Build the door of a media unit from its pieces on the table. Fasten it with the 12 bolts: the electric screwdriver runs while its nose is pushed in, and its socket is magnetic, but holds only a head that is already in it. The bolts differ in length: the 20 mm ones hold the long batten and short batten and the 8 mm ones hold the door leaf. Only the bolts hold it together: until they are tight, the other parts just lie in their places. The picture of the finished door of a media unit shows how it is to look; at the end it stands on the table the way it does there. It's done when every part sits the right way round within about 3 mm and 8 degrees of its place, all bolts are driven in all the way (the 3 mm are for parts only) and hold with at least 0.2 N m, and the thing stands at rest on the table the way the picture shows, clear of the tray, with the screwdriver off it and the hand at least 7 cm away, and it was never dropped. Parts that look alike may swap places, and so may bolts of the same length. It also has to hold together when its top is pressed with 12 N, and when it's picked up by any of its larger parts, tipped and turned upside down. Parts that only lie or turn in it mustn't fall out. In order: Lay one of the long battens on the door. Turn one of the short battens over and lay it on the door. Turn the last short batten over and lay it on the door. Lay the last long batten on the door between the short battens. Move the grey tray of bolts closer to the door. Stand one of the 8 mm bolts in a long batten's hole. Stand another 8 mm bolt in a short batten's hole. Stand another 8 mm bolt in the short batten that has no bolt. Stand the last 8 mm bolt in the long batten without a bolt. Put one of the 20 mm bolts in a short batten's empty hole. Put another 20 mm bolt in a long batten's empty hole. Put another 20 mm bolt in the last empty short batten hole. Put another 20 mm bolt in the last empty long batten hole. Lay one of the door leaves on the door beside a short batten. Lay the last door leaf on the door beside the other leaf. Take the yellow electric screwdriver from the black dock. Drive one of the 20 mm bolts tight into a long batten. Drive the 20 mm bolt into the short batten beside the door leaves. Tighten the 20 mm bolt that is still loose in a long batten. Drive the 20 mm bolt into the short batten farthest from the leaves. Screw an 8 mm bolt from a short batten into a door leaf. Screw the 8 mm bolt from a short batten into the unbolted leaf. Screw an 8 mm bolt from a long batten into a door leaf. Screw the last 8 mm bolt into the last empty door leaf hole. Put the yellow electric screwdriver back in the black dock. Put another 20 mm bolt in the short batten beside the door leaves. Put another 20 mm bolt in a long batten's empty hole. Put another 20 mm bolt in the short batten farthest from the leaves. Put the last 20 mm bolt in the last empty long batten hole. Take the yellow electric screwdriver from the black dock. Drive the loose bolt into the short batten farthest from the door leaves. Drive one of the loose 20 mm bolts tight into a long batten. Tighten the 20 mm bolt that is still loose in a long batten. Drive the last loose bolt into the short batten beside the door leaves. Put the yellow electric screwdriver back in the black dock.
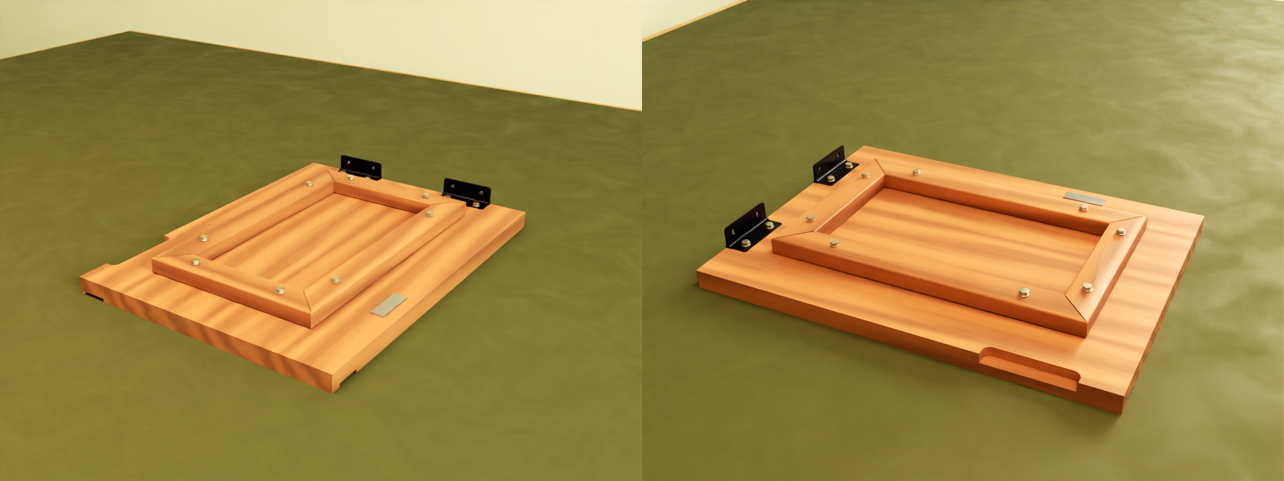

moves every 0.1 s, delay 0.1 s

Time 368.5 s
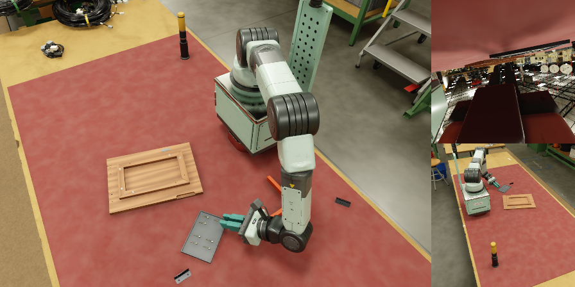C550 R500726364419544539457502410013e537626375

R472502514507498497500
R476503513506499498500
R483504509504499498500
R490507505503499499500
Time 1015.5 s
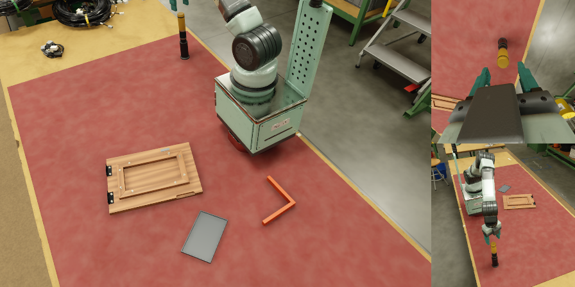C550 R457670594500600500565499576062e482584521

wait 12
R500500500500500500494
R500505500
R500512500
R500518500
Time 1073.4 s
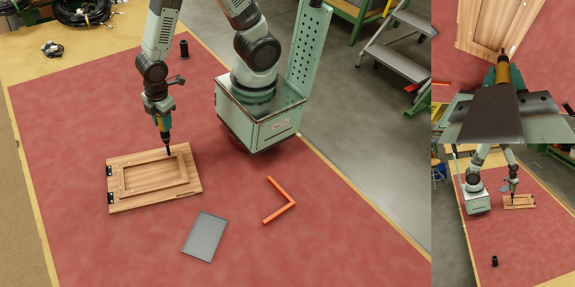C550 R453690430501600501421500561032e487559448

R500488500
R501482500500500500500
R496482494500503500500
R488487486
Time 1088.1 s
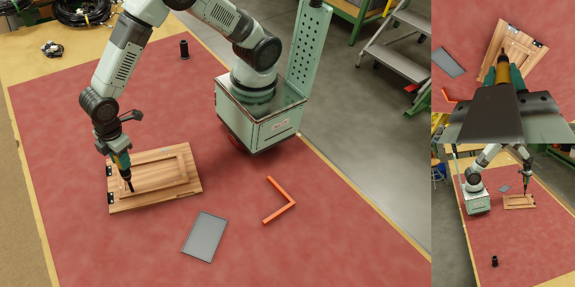C550 R427689391500600500421500561032e473576429

hold
hold
R500504501
hold
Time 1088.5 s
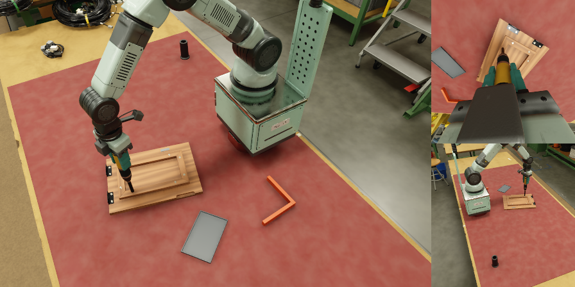C550 R427689391500600500421500561032e473576429

hold
hold
R501504500
hold
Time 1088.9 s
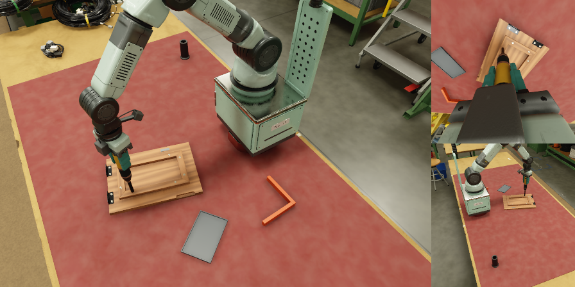C550 R427689391500600500421500561032e473576429

hold
R500504500
hold
hold
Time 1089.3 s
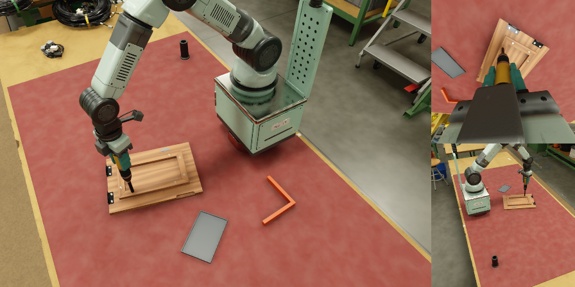C550 R427689391500600500421500561032e473576429

hold
R501504501
hold
R500504500
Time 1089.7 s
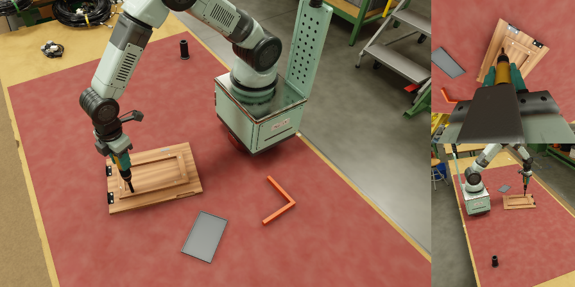C550 R427690391500600500421500561032e473576429

R500504500
hold
hold
hold
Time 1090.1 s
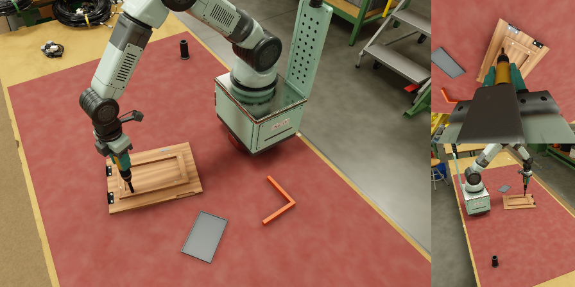C550 R427690391500600500421500561032e473576429

R501504500
hold
hold
R500504501
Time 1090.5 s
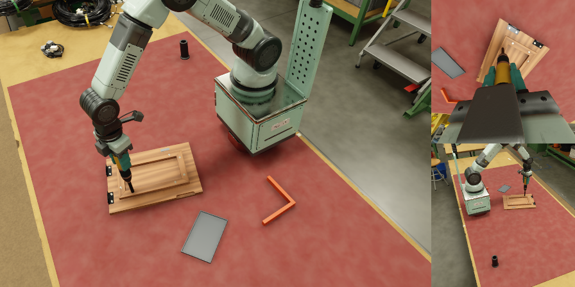C550 R427690391500600500421500561032e473576429

hold
hold
R501504500
hold
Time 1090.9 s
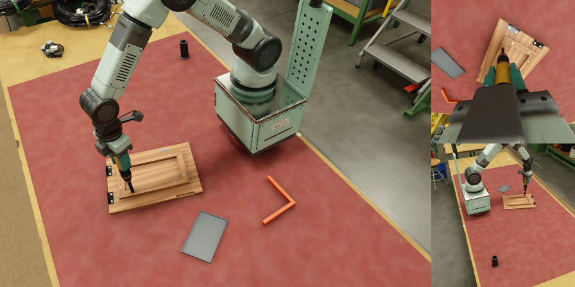C550 R427690391500600500421500561032e473576429

hold
hold
R500504500500501500500
hold
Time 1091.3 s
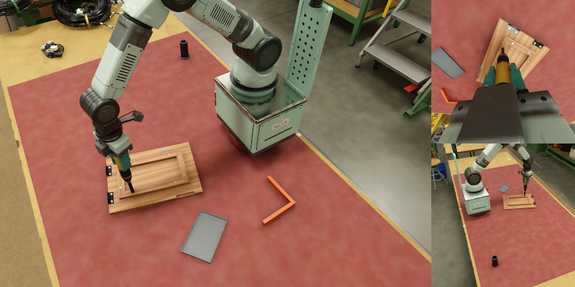C550 R427690391500600500421500561032e473576429

hold
hold
hold
hold
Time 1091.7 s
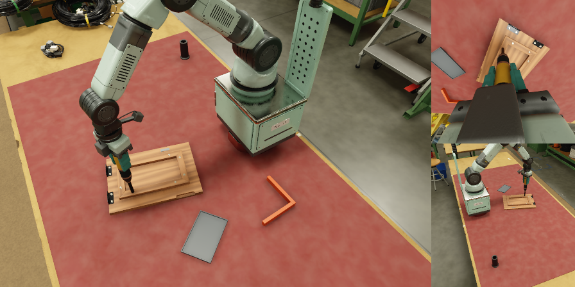C550 R427690391500600500421500561032e473576429

hold
hold
hold
hold
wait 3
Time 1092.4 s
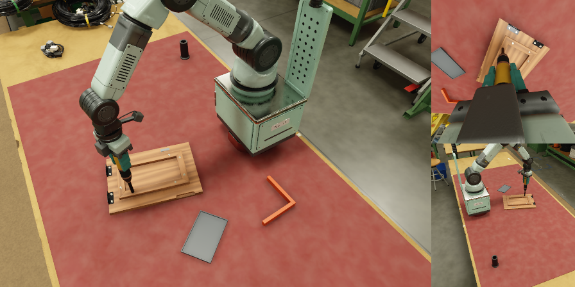C550 R427690391500600500421500561032e473576429

hold
hold
hold
hold
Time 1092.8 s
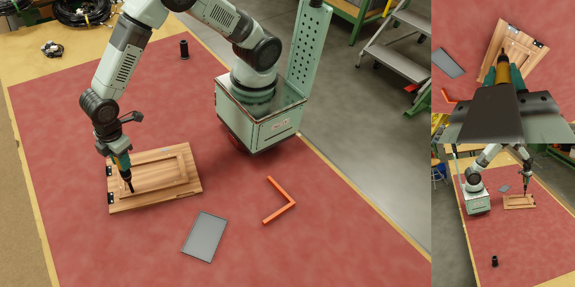C550 R427690391500600500421500561032e473576429

hold
hold
hold
hold
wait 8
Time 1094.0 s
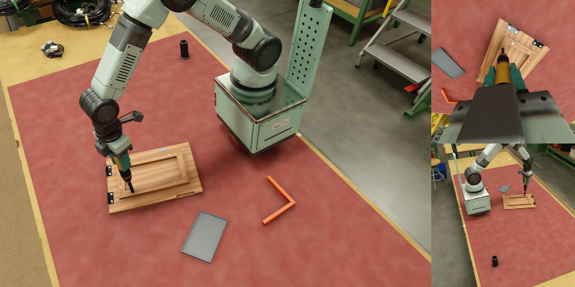C550 R427690391500600500421500561032e473576429

hold
hold
hold
hold
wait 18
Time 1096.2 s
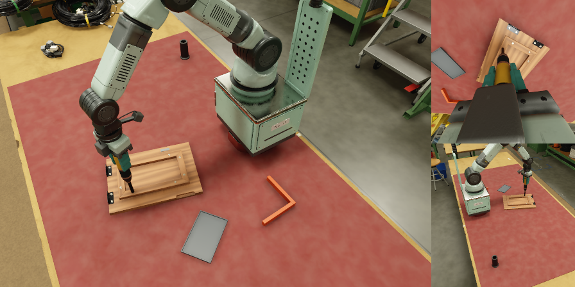C550 R427690391500600500421500561032e473576429

R501503501
R500498500500497500500
R500492500500495500500
R500486501500498500500
R499481501500502500500
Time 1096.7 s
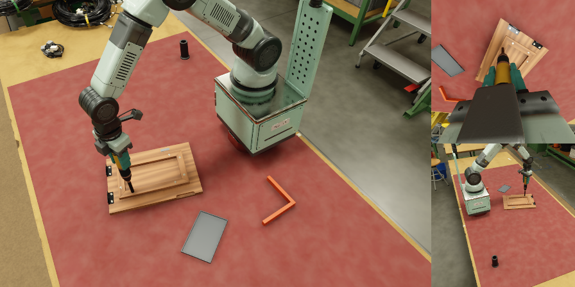C550 R427687391500600500419500558032e474575430

R491484501500503500500
R483493501
R479498501500501500500
R481500501
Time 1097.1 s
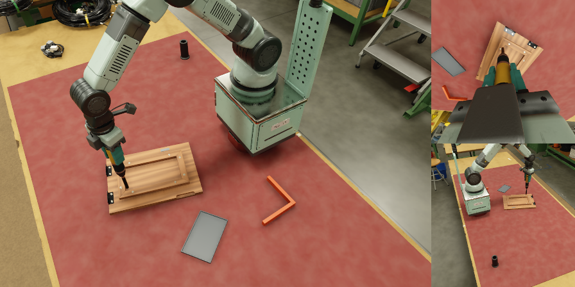C550 R421684391500600500420500560032e472576431

R488502501
R496505501
R499504501
hold
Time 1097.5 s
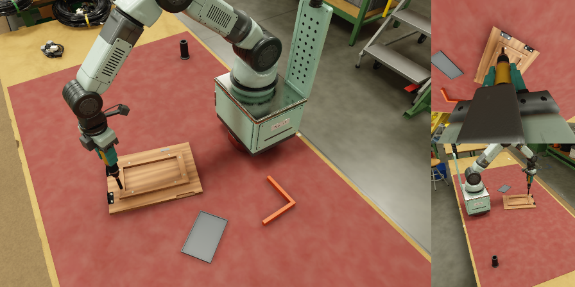C550 R418685392500600500420500561032e470578431

hold
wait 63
R499500501
R497500505
R496501508
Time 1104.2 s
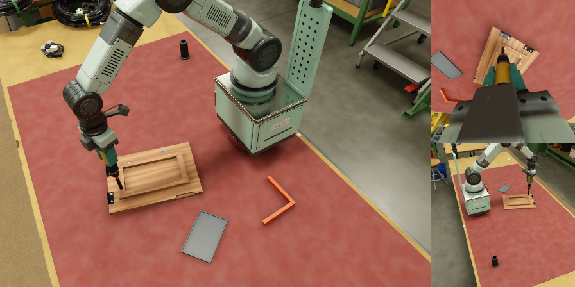C550 R418686392500600500420500561032e470578431

R497501506
R500502502
hold
R500501499
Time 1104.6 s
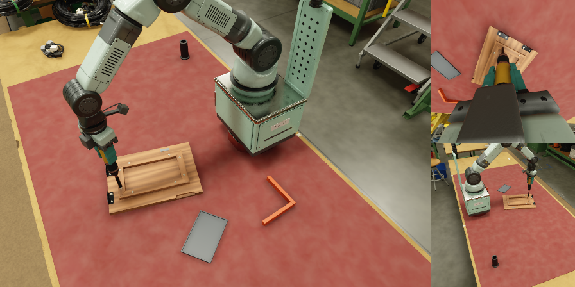C550 R417687394500600500420500561032e469578432

R499501500
R500502500
R501502500
hold
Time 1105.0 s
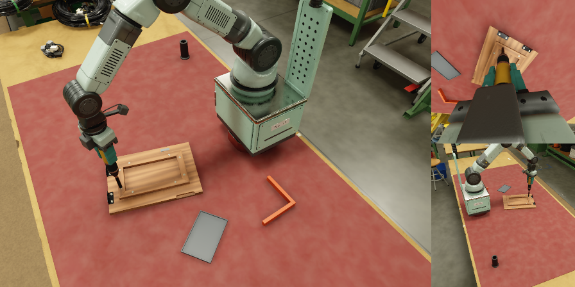C550 R417687394500600500420500561032e469578431

R500502500
hold
hold
hold
